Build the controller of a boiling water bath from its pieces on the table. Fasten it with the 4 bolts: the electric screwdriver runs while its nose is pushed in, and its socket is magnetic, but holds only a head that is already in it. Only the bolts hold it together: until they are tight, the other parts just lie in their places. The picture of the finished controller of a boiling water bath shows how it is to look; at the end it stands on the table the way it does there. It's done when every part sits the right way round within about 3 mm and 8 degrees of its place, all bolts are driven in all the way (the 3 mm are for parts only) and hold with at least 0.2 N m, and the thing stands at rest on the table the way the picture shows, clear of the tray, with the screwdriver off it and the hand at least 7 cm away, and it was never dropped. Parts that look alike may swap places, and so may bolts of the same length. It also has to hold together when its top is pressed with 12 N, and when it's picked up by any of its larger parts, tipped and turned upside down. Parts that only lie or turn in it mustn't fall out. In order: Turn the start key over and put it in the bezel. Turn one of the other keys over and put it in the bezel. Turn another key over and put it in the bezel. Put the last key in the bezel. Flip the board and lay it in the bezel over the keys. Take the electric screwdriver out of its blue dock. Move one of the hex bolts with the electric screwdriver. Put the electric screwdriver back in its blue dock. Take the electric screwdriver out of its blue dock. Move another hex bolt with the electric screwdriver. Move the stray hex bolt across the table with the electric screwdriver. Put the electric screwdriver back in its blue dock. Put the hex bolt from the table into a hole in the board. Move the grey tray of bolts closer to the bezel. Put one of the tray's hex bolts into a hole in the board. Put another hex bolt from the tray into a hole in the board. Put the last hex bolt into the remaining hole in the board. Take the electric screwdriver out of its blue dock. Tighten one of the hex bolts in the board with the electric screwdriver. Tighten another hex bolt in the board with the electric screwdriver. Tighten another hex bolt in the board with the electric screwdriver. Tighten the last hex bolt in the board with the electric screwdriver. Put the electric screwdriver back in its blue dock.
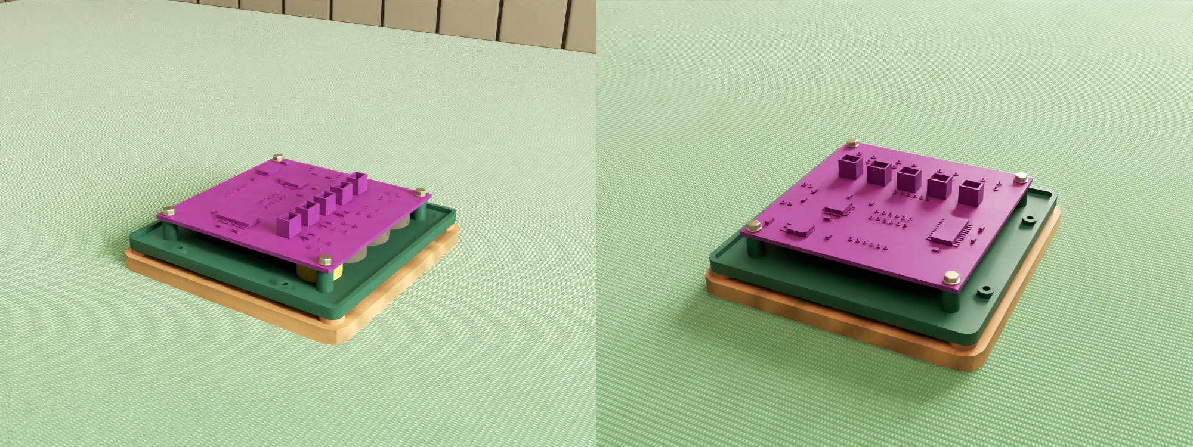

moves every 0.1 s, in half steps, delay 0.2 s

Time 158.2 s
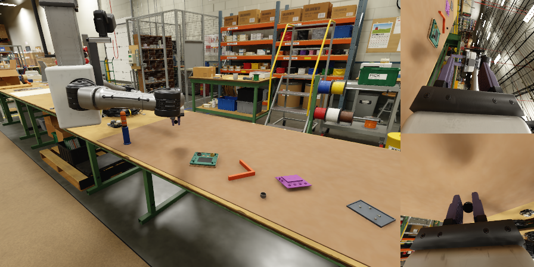C520 R467596552495598518403499477021e469542462 L458579599565500424499400500050e359566676

R538520465472478487500
R538518465472478485500e504482518
R538518465472478485500
R538518465472478485500
R538518465472478487500
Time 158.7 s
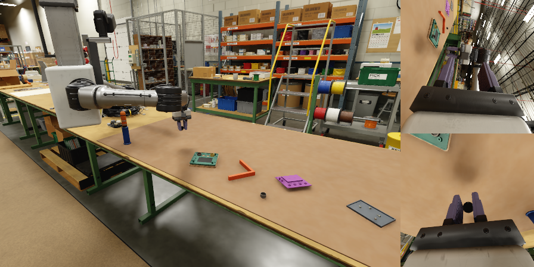C520 R477602542505599491410501456021e470539466 L458579599565500424499400500050e359567676

R538518467472478487500
R538516467472478483500
R538516467473478481500
R538516467477478479500
R540516467479478476500e500490504
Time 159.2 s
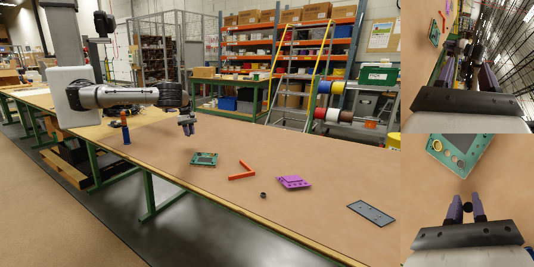C520 R488606533523592469421499439021e471537470 L458579599565500424499400500050e359566676

R540514469479478476500
R541514471479476478500
R539516471479476478500
R537516471479478476500
R533516474481480478500
